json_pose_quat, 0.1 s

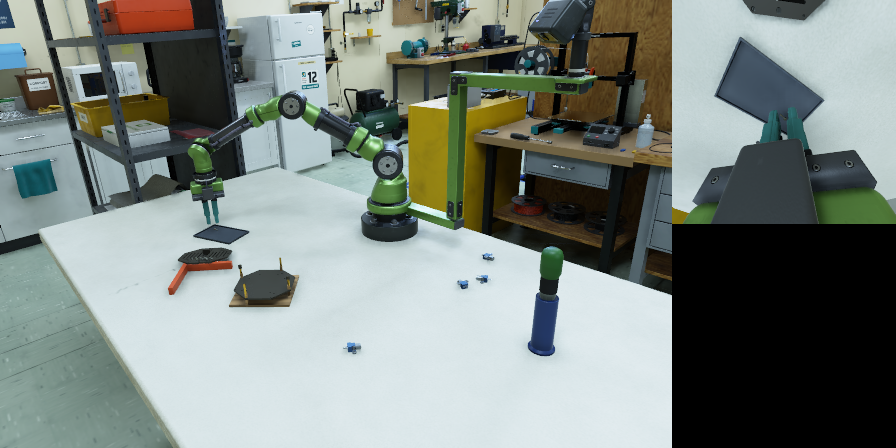R 391 -385 51, 0 -1 -100, 92 -39 0, 14. Camera 946 965 590, -56 -73 -38, -77 63 -6
{"arm": {"position": [0.391, -0.385, 0.051], "rotation": [0.003, 0.833, 0.554, -0.003], "gripper": 0.014}}

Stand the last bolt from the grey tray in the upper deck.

{"arm": {"position": [0.398, -0.377, 0.063], "rotation": [0.001, 0.894, 0.448, 0.001]}}
